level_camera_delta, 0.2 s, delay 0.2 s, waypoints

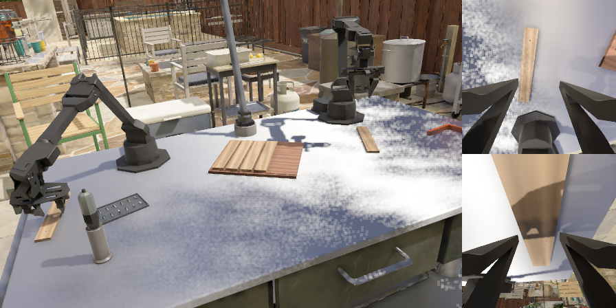R -585 553 899, -10 87 49, -98 0 -20, 54. L 466 383 1308, -1 100 -8, -100 0 7, 54. Camera 574, -3 41 91, 100 8 0

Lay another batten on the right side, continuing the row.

R501501501500501500499 L500500500500500501500
